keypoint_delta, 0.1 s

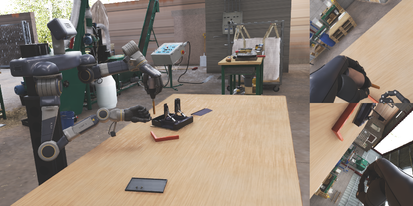R -47 425 1416, 87 11 -48, 48 0 88, 0, tips 18 40 106, 19 53 107, 6 44 68, -10 41 61, -21 41 55. L -27 285 1424, -1 100 1, -92 -1 40, 27, tips 14 -24 124, 24 -66 125, 6 -66 125, -10 -43 56, -22 -42 51. Base. Camera 580, -1 23 97, 100 6 0

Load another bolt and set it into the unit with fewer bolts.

R505496500500500499500500499t500501500i500498499m500500500l500500500 L497499493514501495487501507t502480495i498510497m500508497r500500500l500500500 B500500500
